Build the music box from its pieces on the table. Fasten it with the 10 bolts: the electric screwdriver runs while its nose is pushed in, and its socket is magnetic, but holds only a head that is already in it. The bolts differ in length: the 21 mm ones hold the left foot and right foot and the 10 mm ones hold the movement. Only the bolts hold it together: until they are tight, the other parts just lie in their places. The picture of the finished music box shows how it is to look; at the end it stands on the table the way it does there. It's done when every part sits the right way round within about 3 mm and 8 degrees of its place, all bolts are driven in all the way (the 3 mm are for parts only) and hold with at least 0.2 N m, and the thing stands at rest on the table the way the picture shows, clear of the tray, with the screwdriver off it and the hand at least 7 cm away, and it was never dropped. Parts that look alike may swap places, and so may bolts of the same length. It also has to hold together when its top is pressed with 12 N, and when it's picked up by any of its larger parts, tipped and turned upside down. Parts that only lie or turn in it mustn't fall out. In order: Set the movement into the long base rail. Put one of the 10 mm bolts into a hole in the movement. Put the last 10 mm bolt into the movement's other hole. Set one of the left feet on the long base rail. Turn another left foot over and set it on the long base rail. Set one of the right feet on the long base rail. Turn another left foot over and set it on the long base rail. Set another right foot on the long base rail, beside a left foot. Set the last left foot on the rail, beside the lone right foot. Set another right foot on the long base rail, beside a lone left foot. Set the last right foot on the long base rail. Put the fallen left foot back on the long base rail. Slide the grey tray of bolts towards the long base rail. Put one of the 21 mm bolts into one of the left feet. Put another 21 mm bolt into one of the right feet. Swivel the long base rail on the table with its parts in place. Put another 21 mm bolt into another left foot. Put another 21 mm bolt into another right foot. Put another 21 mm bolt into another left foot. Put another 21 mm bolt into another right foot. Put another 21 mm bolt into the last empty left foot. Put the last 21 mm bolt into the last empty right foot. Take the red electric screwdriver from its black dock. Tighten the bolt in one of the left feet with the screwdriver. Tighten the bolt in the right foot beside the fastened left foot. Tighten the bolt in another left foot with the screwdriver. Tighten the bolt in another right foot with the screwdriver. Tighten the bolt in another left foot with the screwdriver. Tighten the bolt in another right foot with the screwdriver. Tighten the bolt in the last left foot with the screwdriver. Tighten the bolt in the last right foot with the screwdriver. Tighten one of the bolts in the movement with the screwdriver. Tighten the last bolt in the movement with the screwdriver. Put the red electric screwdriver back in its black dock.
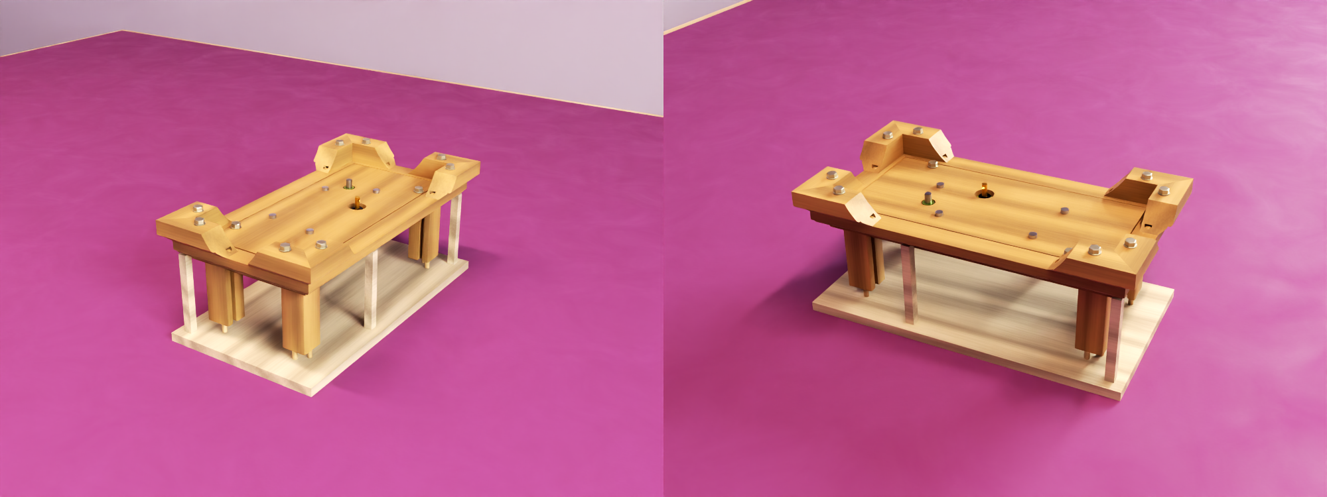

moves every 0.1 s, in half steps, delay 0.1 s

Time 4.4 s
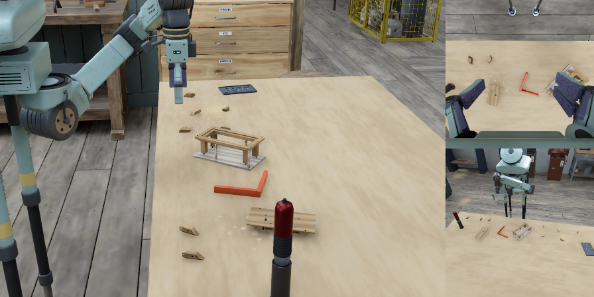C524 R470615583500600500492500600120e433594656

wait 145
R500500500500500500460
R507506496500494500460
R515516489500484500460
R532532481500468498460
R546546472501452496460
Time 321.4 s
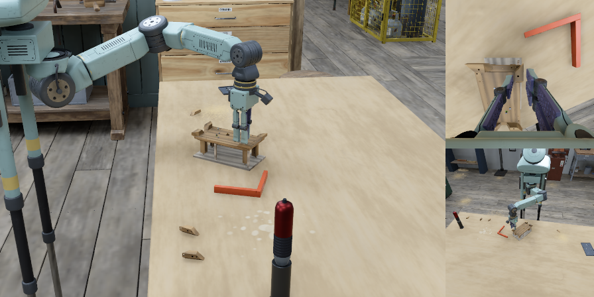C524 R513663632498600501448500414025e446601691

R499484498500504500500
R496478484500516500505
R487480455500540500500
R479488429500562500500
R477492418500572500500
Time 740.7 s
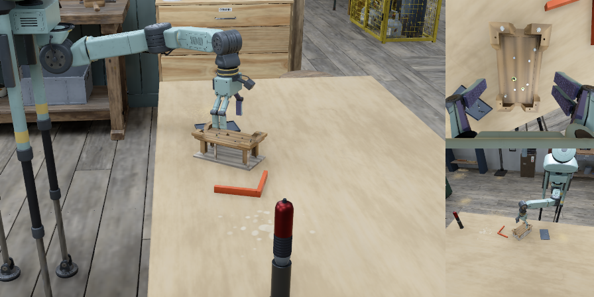C524 R503660652501600499449500414116e445611721

hold
hold
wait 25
R500504500
R501516502
R501528504
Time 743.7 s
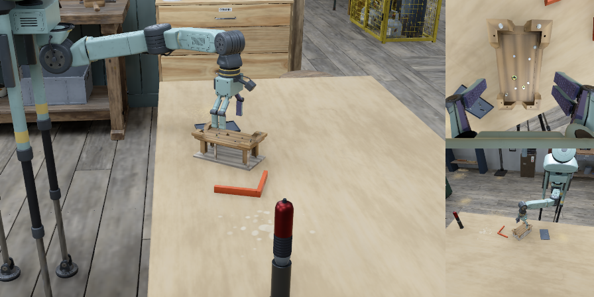C524 R503661652500600500449500414116e445612721

R501538504
R502540500500502498500
R500538498
R499536498
R499532498
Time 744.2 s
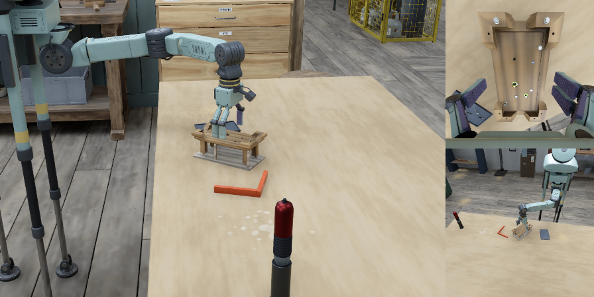C524 R503670653500600500448500414116e446617723

R499522498
R498510500
hold
hold
R502500500500500500492
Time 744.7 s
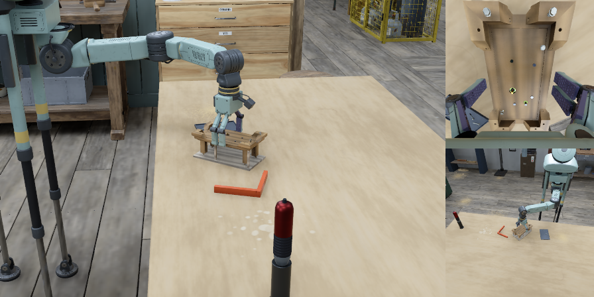C524 R503674653501600500448500414116e446618723

hold
R500500500
hold
hold
R500500500500500500485
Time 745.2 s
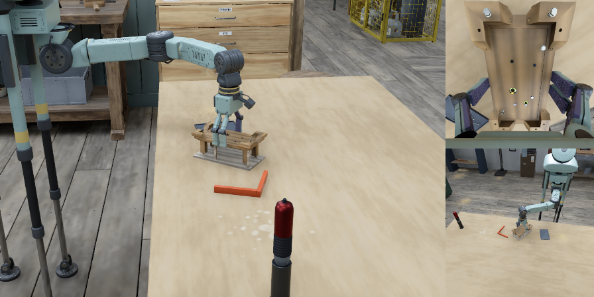C524 R503674653501600500448500414108e446618723

hold
hold
hold
hold
hold
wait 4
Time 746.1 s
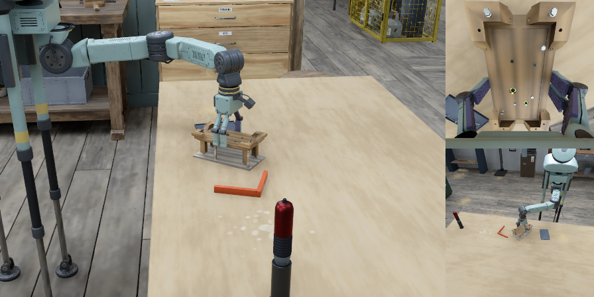C524 R503674653501600500448500414102e446618723

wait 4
R500498498
R500496498
R500494498
R498492500
R498490500500498500500
R500490502
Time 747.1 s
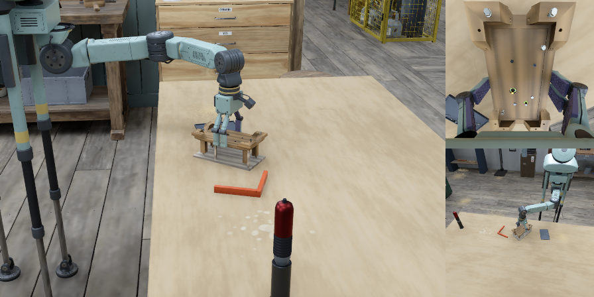C524 R503674652500600500448500414102e446618723

R500490502500496500500
R500494500500494500500
R500496498500492500500
R500498498500490500500
R500498500500488500500
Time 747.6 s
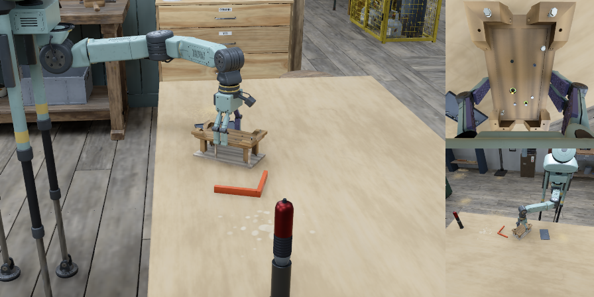C524 R503673652500600500453500412102e446617722

R498496500500488500500
R499496498500488500500
R499496498500488500500
R499498498500488500500
R500496500500488500500
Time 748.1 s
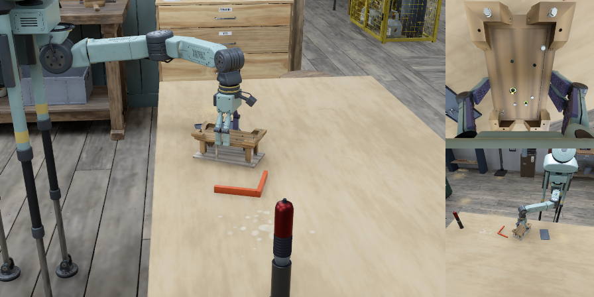C524 R503673652500600500463500407102e446617722

R500496500500488500500
R500496500500486500500
R499498498500486500500
R500496498500488500500
R500496500500488500500
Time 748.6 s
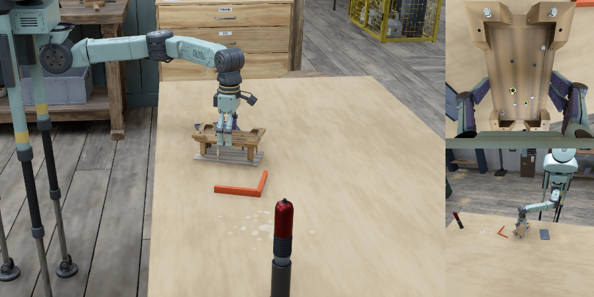C524 R503673652500600500475500403102e446617721

R500494500498486500500
R500496498498486500500
R500496498500488500500
R499498498500488500500
R500496498500488500500
